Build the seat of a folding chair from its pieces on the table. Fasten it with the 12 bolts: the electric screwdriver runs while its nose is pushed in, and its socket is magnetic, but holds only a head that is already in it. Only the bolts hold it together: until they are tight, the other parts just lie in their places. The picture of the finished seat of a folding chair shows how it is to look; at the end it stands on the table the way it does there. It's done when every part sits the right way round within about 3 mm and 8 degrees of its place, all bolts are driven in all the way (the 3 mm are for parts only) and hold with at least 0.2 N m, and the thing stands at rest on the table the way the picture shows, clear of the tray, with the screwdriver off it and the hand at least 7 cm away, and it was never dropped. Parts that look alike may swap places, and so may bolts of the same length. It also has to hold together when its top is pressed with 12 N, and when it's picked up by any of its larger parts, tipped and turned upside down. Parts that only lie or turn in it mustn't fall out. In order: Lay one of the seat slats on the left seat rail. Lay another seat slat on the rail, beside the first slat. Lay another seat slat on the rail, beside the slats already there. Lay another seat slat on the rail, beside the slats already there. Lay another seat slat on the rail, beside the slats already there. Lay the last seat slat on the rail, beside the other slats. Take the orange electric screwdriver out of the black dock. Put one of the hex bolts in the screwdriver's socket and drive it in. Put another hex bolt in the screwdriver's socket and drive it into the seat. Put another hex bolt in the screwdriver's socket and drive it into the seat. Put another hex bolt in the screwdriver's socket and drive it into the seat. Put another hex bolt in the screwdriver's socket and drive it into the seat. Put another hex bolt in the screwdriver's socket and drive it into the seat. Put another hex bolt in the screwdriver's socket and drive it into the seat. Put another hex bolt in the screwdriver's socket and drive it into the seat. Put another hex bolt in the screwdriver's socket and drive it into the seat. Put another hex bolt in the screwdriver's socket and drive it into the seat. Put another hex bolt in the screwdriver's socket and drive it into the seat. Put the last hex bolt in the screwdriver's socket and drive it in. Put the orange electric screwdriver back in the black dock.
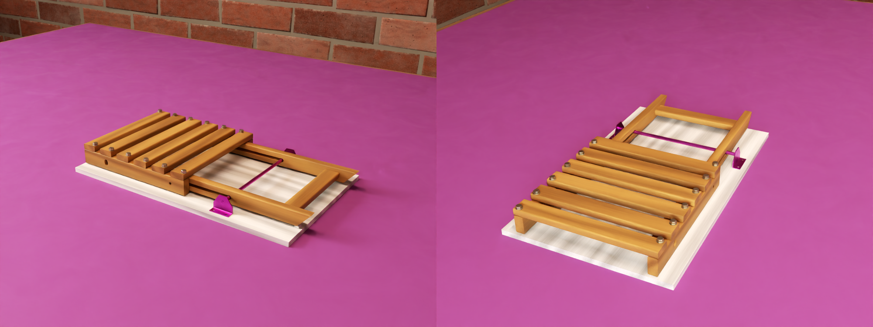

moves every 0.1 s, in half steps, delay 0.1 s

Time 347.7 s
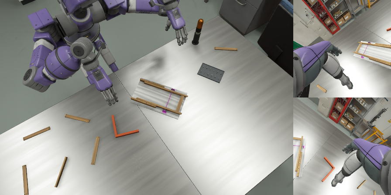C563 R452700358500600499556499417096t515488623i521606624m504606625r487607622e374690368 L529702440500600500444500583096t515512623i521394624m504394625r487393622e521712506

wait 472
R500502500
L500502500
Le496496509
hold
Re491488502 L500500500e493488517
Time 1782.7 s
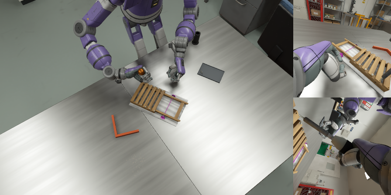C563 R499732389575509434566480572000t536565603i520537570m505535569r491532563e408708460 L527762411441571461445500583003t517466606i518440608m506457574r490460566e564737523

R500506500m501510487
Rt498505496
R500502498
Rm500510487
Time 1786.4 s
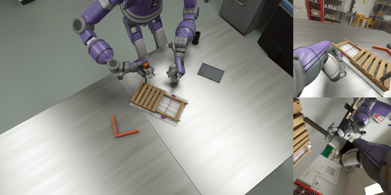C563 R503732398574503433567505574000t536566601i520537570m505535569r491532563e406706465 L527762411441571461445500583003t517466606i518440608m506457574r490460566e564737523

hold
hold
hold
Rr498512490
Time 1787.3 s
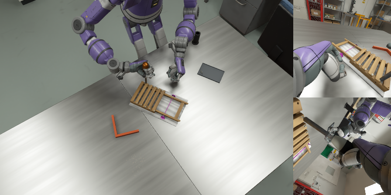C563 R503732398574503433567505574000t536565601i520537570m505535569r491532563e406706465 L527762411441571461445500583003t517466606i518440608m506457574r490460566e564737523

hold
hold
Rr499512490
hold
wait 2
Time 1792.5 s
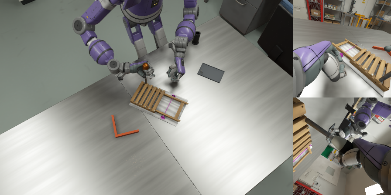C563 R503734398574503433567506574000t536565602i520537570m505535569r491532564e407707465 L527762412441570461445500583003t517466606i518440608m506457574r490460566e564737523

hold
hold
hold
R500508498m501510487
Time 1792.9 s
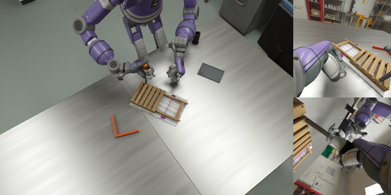C563 R503734398574503433567506574000t536565602i520537570m505535569r490532564e407707465 L527762412441570461445500583003t517466606i518440608m506457574r490460566e564737523

Ri502509485r499512490
R500506500
hold
hold
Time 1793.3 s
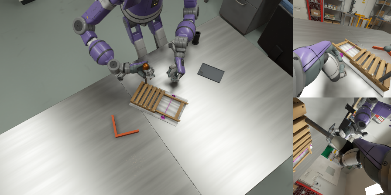C563 R503735398574503433567506574000t536565602i520537570m506535569r491532564e407707465 L527762412441570461445500583003t517466606i518440608m506457574r490460566e564737523

hold
R500508500
Rt498505497
hold
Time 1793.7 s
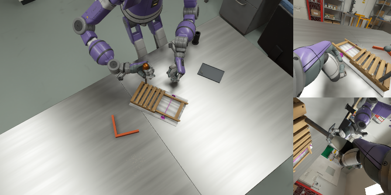C563 R503735398574503433567506574000t536565602i520537570m506535569r491532564e407708465 L527762412441570461445500583003t517466606i518440608m506457574r490460566e564737523

Rr500512489
Rm500510487
hold
hold
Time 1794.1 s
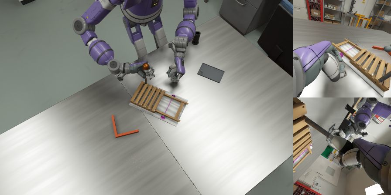C563 R503735398575503434566506575000t536565602i520537570m506535570r491532564e407707465 L527762412441571461445500583003t517466606i518440608m506457574r490460566e564737523

hold
Re503506505
hold
hold
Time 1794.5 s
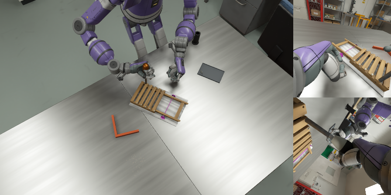C563 R503735398574503433566506575000t536565602i520537570m506535570r491532564e406707465 L527762412441570461445500583003t517466606i518440608m506457574r490460566e564737523

Rr499512489
Rm499510487
hold
hold
Rm500510487
hold
Rr498512490
hold
hold
hold
hold
hold
Rr499512489
hold
hold
hold
hold
Rm501510487
Rr500512489
hold
hold
hold
hold
hold
Rm500510486
hold
Rr499512490
hold
hold
hold
hold
hold
Rm499510486r498512489
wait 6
Rm500510487r499512490
hold
hold
hold
Rm501510486
Rt498506497
hold
Rr500512490
hold
hold
hold
hold
Rt498506496
Rm500510487
Rr499512489
hold
hold
hold
hold
hold
Rr498512490
Rm499510487
hold
hold
R500504498 L507500503503498496500e508498500
R501504494502500498500 L519496508507494493500
R502504488506502501500 L540492516512486488500
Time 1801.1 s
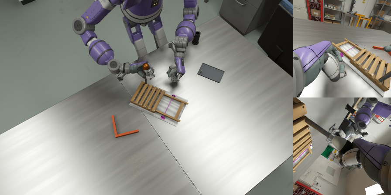C563 R503735398574504433567505574000t536565602i520537570m505535570r490532564e406707464 L528762412442572461444499583003t517466606i518440608m506457574r490460566e565736523

R503504484511502504500m500510487r499512489 L557488523519478483500t500501500i500499500
R506506479515500505500 L576484531525470478500e513498498
R509508475521500506500 L589480535530464473500e529490485
R509512473523500506500 L599486537532462471500
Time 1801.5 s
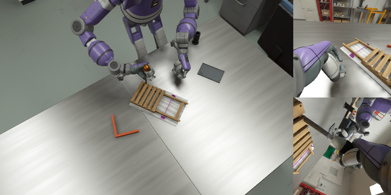C563 R504736394574513434567500575000t536565602i520537570m505535569r491532563e406703457 L541760417458583464431497572004t517467606i518439608m506457574r490460566e568736523

R510512471525500509500m501510487 L596494539534462472500
R507512473525500509500 L596504541534462470500e511494476
R507510475523500506500 L598510539534462470500
R506504479517500505500r499512490 L593518536532466473500
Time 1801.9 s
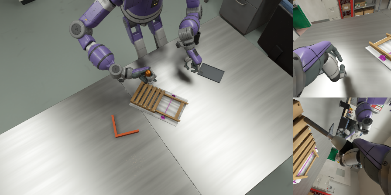C563 R506739389573528437567491574000t536565602i520537570m506535569r491532563e408700449 L562760426485596477414499550004t517467606i518439608m506457574r490460566e570734518

R507498483515500505500 L585524533527468475500
R504494491511500504500 L563534522520478481500
R503488496507500503500t498505496 L542540512515484487500e508494489
R500484500m500510487 L524538504
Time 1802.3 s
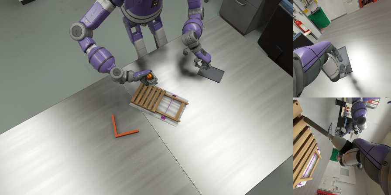C563 R507739386572535440567485573000t536565602i520537570m506535570r491532563e408698445 L579766432504600493405506532004t517467606i518439608m506457574r490460566e572733516

R500484502 L510534500
R500490502502500502500 L502526500
L500516500500500500500
Rm499510487
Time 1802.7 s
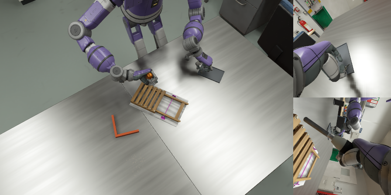C563 R507737386572536440567486572000t536566601i520537570m506535570r491532563e408696444 L581772432505600495405507531004t517467606i518439608m506457574r490460566e572733516

R500500500
hold
hold
Rt498504498
hold
hold
hold
hold
Rm500510486
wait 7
Rm501510487
hold
hold
hold
Ri501508484
hold
Rm500510487
hold
hold
hold
hold
Rt499505498m499510487
hold
hold
hold
Rr500512490
Rt498506496
hold
Rr499512490
Rm500510487
hold
Ri502508485
hold
Li500501499
L498504498502500502500i500501500
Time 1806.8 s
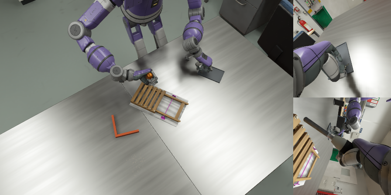C563 R507737386572536440567486572000t536565602i520537570m505535570r491532564e408696444 L581772432505600495405507531004t517467606i518439608m506457574r490460566e572733516

L499508496501500504500
L497510493503500507500t500497499i500502499m500500499r500500499
L495510495503500507500t501495498i501504498m500500497r500500497
Rm501510486r498512490 L495510493501500506500t501494498i501505498
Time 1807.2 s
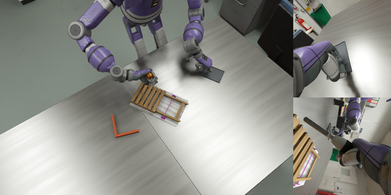C563 R507737386572536440567486572000t536565602i520537570m505535570r491532564e408696444 L580774431501600496405502531001t518465605i519441607m506457573r490460565e571733515

L497510495501500504500i501504498m500500497r500500497
L499512496t500497499i500503499m500500497r500500497
L498512498t499504502i499496502m500500502r500500503
L500512498m500501503
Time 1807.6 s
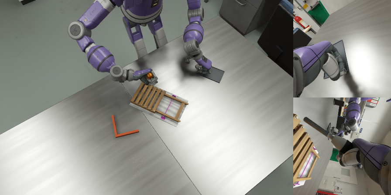C563 R507737386572536440567486572000t536565602i520537570m506535569r491532564e408696444 L579776430499600497405500531000t518461604i519444606m506457570r490460562e570733514

Rm500510487r499512490 L500510500r500500504
L500508500m500499502
L500500500t500501501
hold
Lt501502502
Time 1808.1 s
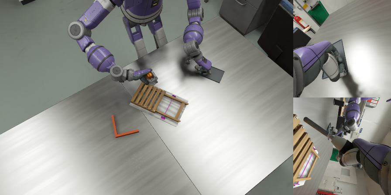C563 R507737386572536441567486572000t536565602i520537570m506535570r491532564e408696444 L580777430499600497405500531001t517464606i518440608m506457574r490460566e570733514

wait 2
Rm499510487
Rt497506496
L502504500
L504506499498502498500t500502501
L506506499
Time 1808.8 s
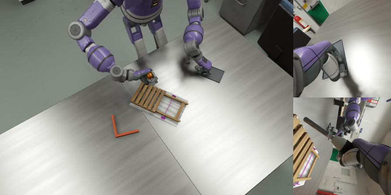C563 R507737386572536440567486572000t535565602i520537570m505535570r491532564e408696444 L580777430499600496405501531002t518465606i518440608m506456574r490460566e570733514

hold
Lt500499500i500501500
Lt500496499i500503499m500500499r500500499
Lt501494498i501505498m500500497r500500497
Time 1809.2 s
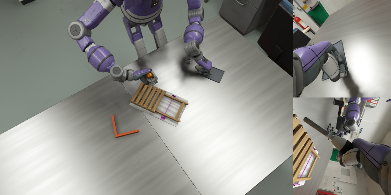C563 R507737386572536440567486572000t535565602i520537570m505535570r491532564e408696444 L580777430500600496405501532001t518465606i518441607m506456574r490460566e571733514

Rt498505497m500510486 Lt501494497i501505497m500500497
Lt500496498m500500497r500500497
Li500502499m500500497r500500497
L502504500t500498500i500502500m500500497
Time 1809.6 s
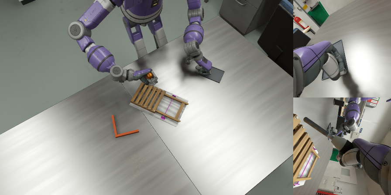C563 R507737386572536440567486572000t535565602i520537570m505535569r491532564e408696444 L580777430500600496405501532000t518460604i519445605m506456569r490460562e571733514

Lm500500497r500500497
L502506500t500497499i500503499m500500497
Li500503499m500500497r500499497
Lt500497500i500502500m500500497
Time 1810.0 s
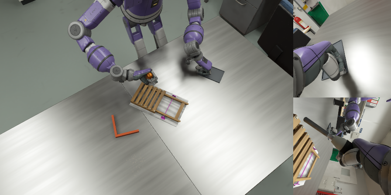C563 R507737386572536440567486572000t535565602i520537570m505535569r491532564e408696444 L580777430500600496405501532000t518460604i519446606m506456565r490459558e571733514

Rm501510487 Lt500498500m500499498r500499498
Rt499505497 L502504502t500496499r500499499
Li500503499m500499499r500499499
Lt500495498r500499499
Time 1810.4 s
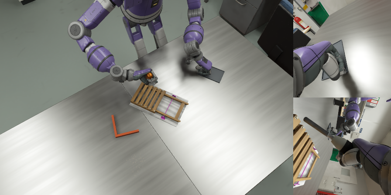C563 R507737386572536440567486572000t536565602i520537570m506535570r491532564e408696444 L580777430500600496405501532000t518460605i519446606m506455563r490458557e571733514

L502506500i501504498r500499499
hold
Rt498505497m500510487
Ri501508484
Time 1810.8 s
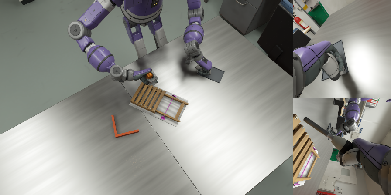C563 R507737386572536440567486572000t536565602i520537570m506535570r491532564e408696444 L580777430500600496405501532000t518460605i519446606m506455563r490457556e571733514

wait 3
Rm499510487
Le366528507
hold
hold
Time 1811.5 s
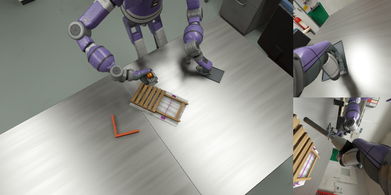C563 R507737386572536441567486572000t536565602i520537570m505535570r491532563e408696444 L580777429499600495405500532000t518459605i519446606m506455563r490457556e555737515

hold
hold
hold
hold
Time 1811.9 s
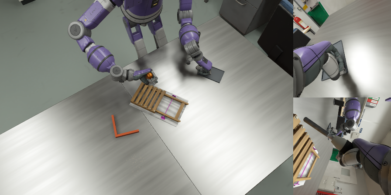C563 R507737386572536440567486572000t536565602i520537570m505535570r491532563e408696444 L581777429500600496405501532000t518459605i519446606m506455563r490457556e554737515

Rm500510487
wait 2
Rr500512490 Lt501496498
hold
Rt498505498
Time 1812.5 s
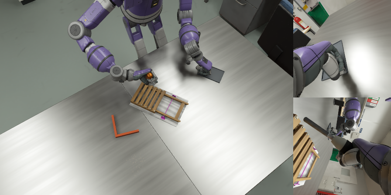C563 R507737386572536440567486572000t536565602i520537570m505535570r491532564e408696444 L581777429500600496405501532000t518459605i519446606m506455563r490457556e554737515

Rr499512490 L499502504
Rm501510486 L501496504e512500502
L502488500500502500500e522498502
L503478496500508500500e528496501
